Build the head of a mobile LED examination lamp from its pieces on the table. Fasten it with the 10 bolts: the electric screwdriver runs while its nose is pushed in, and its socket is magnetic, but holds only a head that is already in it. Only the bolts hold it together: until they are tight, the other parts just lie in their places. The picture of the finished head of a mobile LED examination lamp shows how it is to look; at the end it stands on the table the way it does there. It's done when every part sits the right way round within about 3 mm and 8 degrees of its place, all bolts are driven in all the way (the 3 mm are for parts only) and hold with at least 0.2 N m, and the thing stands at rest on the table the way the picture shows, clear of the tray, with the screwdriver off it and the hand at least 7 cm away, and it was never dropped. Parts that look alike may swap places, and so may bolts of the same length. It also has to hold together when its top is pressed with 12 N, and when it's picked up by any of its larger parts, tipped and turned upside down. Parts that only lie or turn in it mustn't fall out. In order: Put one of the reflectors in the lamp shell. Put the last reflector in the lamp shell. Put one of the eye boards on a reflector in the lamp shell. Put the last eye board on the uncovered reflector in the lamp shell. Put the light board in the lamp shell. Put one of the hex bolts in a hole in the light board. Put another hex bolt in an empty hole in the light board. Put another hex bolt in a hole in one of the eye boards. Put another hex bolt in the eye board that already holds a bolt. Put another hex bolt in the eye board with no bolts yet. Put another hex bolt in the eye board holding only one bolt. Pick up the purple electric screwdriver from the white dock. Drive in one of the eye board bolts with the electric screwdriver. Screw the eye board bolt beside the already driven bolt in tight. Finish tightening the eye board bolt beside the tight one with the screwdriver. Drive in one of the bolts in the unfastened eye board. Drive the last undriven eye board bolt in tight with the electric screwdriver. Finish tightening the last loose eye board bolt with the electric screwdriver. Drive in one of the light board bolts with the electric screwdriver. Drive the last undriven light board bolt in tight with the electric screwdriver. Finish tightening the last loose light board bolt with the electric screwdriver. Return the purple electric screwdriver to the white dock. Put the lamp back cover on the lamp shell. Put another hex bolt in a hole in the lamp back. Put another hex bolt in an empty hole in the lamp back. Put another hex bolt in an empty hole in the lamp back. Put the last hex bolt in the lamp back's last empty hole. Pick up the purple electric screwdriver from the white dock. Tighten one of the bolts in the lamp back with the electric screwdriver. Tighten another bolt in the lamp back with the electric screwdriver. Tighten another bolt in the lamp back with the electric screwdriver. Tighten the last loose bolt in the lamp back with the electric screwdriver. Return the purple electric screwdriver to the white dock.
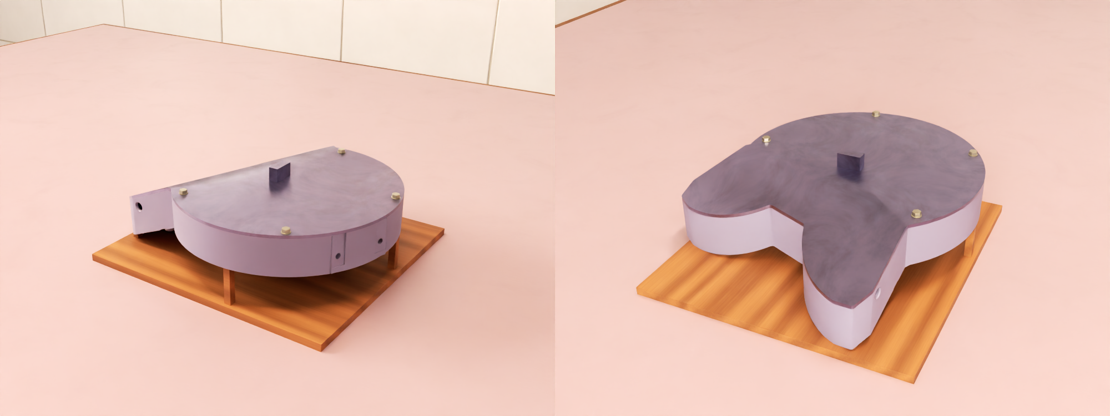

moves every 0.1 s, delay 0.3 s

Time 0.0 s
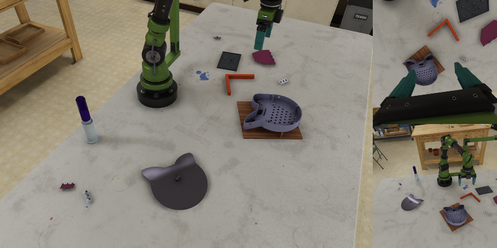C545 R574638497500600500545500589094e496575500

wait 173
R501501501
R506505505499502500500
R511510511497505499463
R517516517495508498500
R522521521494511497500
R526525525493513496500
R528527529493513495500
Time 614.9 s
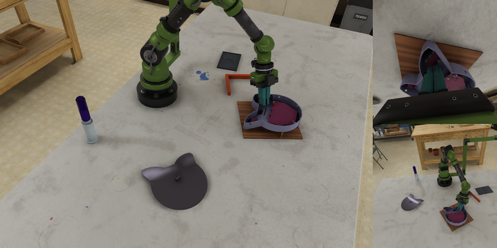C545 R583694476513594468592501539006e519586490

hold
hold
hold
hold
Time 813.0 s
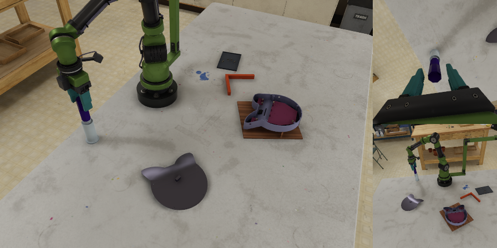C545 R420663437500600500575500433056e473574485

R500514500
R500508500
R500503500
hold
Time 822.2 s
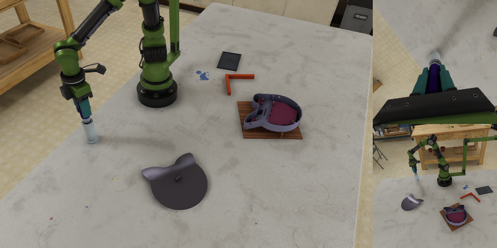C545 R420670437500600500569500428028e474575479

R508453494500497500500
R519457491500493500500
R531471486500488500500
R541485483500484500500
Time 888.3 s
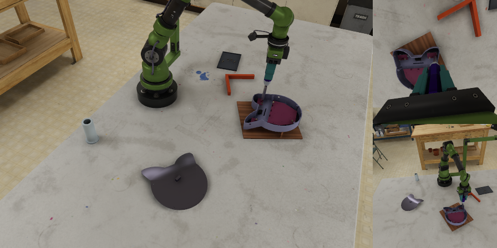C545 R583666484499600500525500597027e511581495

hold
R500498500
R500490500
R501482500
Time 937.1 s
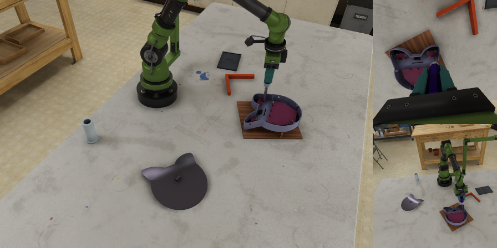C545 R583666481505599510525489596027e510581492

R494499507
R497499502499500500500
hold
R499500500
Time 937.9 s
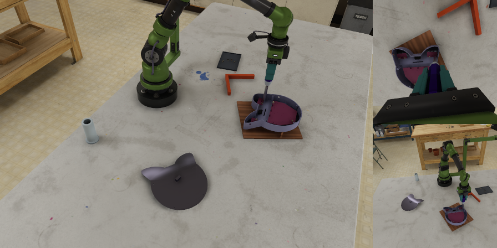C545 R583666484502600500525500597027e511581495

hold
hold
hold
hold
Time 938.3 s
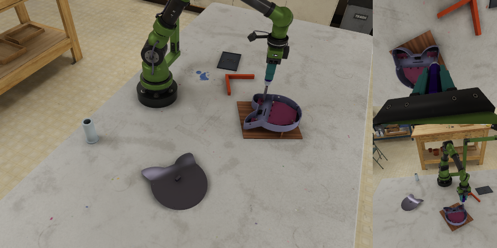C545 R583666484502600500525500597027e511581495

hold
hold
hold
hold
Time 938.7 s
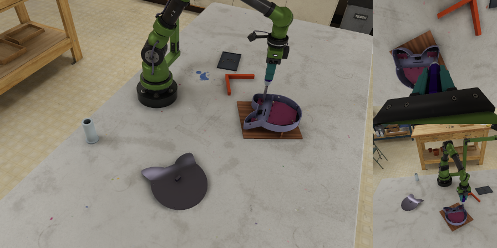C545 R583666484502600500525500597027e511581495

hold
hold
hold
hold
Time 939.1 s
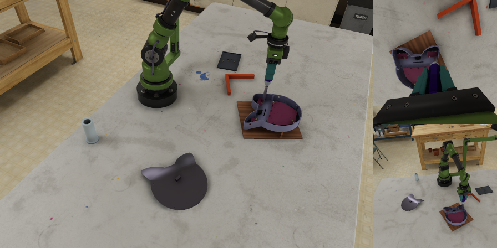C545 R583666484502600500525500597027e511581495

hold
R499497501
R499489501
R501482500
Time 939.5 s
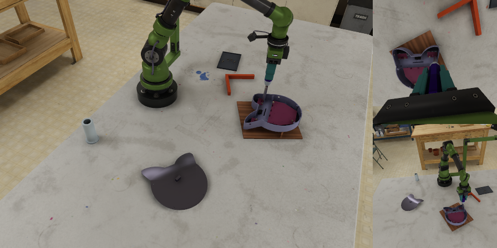C545 R583666484502600500525500597027e511581495

R504478499
R506483499
R505496499
R503505499
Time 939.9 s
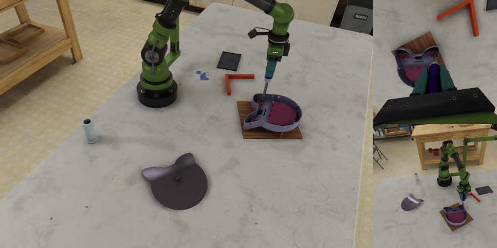C545 R583662484501600500525500597027e510580495

hold
hold
hold
hold
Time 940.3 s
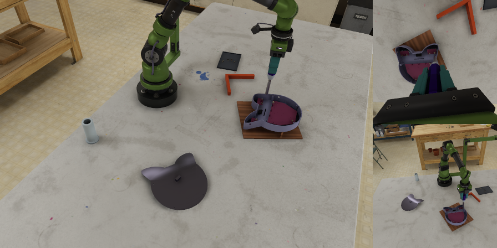C545 R585659483501600500525500597027e510581495

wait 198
R498499500500500499500
R493500502499500496500
R487500503498500492500
R484500504498500490500
R483501504497500489500
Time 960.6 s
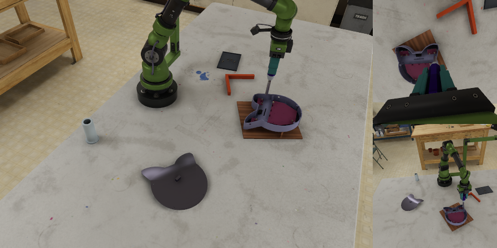C545 R584660483502600500525499597027e510580495

R482502504497500489500
R483502504498500489500
R485502504498500491500
R489502503498500493500
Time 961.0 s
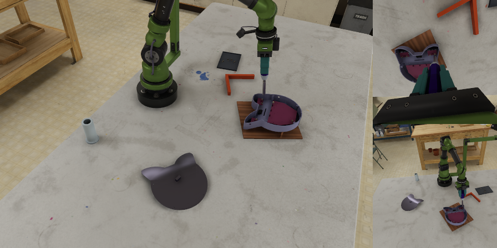C545 R577660485518598496525500597027e497575498

R494501501
hold
hold
hold
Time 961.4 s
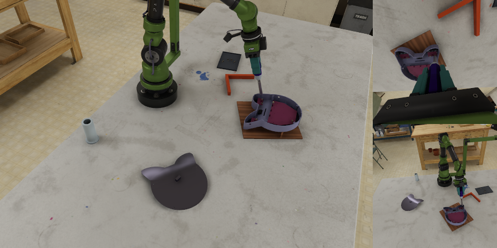C545 R572662487531595493525499597027e485573500

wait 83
R500500500
R502504500
R503509499
R503511499
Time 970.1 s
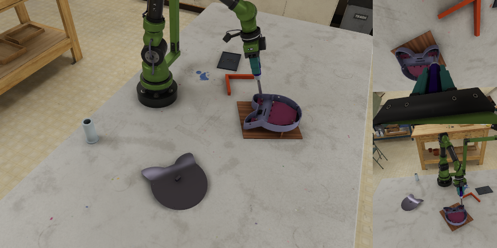C545 R571662487530595493525500597027e485573500

R503509499
R502505500
R501501500
hold
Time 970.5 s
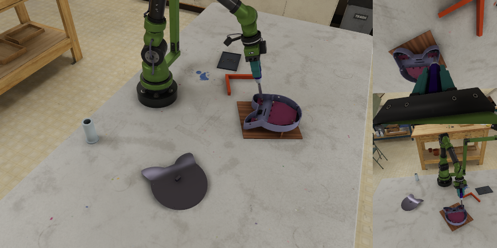C545 R573666486530595493525500597027e487573499

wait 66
R501500501
hold
hold
hold
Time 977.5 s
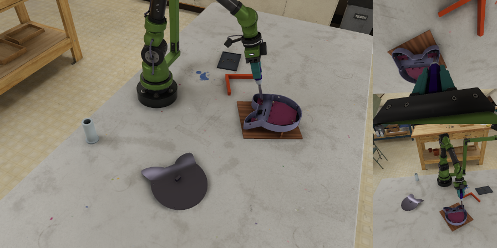C545 R573666486530595493525500597027e489573499

hold
hold
hold
hold
R500499500
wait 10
R501501500
R502502500
R501502500
R501501500
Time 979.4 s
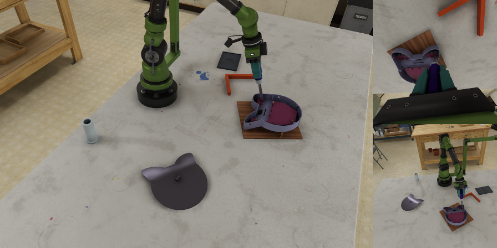C545 R573667486530595493525500597027e489573499

hold
hold
hold
hold
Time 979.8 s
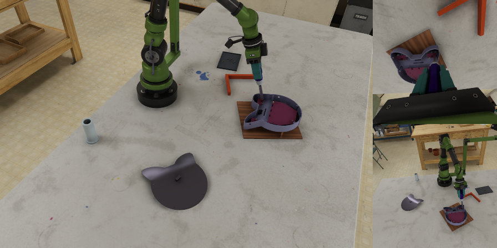C545 R574667486530595493525500597027e490573499

hold
hold
hold
hold
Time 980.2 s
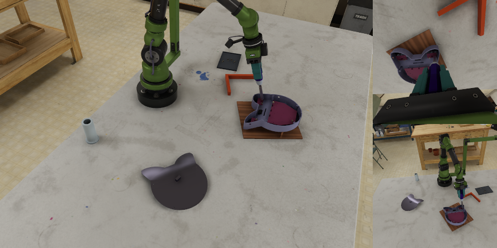C545 R574667486530595493525500597027e490573499

hold
hold
hold
hold
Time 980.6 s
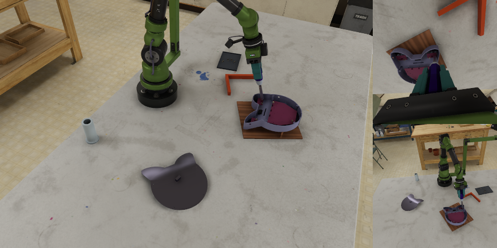C545 R574667486530595493525500597027e490573499

hold
hold
hold
hold
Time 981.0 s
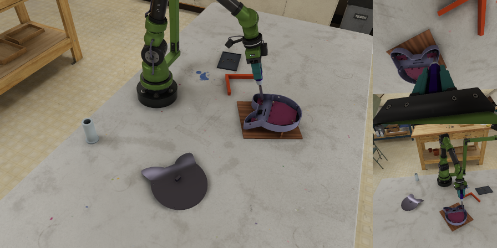C545 R574667486530595493525500597027e490573499

hold
hold
hold
hold
hold
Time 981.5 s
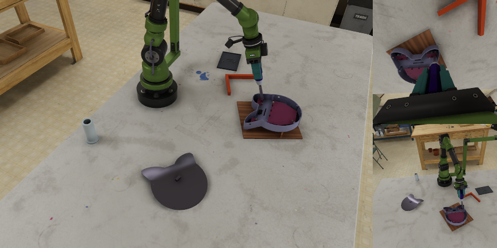C545 R574667486530595493525500597027e490573499

hold
hold
hold
hold
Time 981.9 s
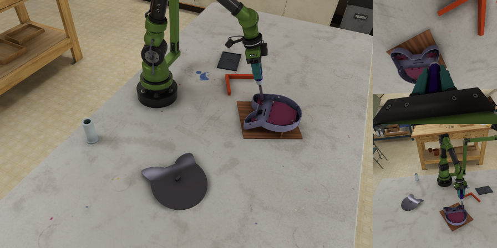C545 R574667486530595493525500597027e490573499

hold
hold
hold
hold
hold
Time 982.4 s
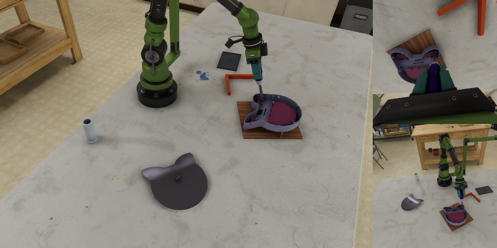C545 R574667486530595493525500597027e490573499

hold
hold
hold
hold
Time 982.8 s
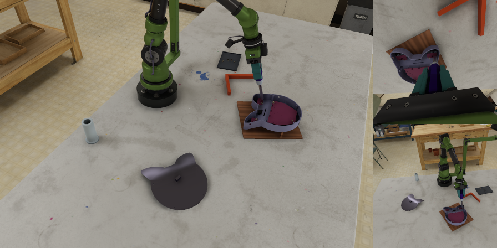C545 R574667486530595493525500597027e490573499

hold
hold
hold
hold
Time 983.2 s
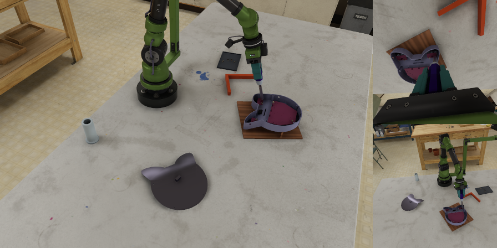C545 R574667486530595493525500597027e490573499

hold
hold
hold
hold
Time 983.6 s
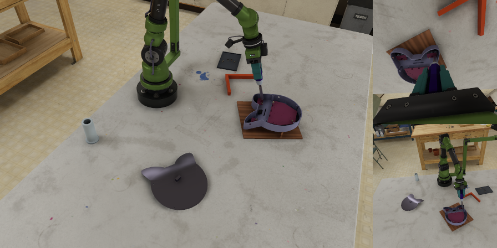C545 R574667486530595493525500597027e490573499

hold
hold
hold
hold
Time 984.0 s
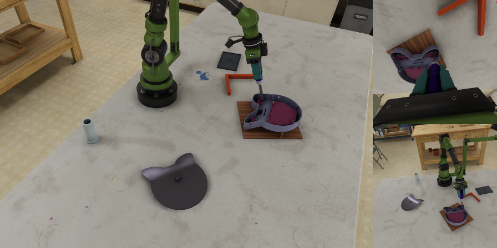C545 R574667486530595493525500597027e490573499

hold
hold
hold
hold
